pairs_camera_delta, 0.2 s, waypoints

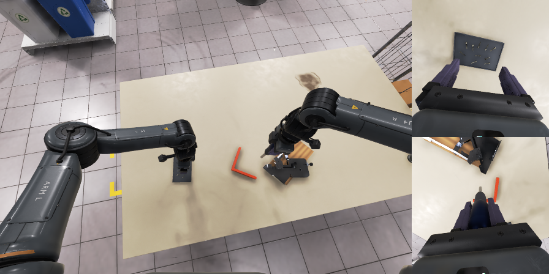R 267 42 674, -1 36 93, -18 92 -36, 35. L -107 119 811, -14 36 92, -3 -93 36, 90. Base. Head 0 69. Camera 896, 0 -36 -93

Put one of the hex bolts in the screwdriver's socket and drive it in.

R: position x=+0 y=-1 z=-1 rotation rx=+0.1 ry=-0.1 rz=+0.0 grip=-35 | L: position x=+24 y=+6 z=+6 rotation rx=+0.0 ry=-1.0 rz=+1.5 grip=+4 | head pan=+0.1 tilt=+0.0
